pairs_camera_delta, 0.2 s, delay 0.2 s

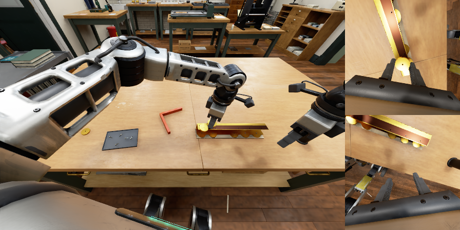R 364 73 360, 0 67 75, 86 -38 34, 56. L 172 30 493, 0 67 75, -50 65 -58, 38. Base. Head 14 48. Camera 473, 0 -67 -74

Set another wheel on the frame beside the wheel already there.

L: position x=+14 y=+11 z=+0 grip=-10 | base forward=+0 left=+0 turn_left=+0.0 | head pan=-0.1 tilt=+0.0
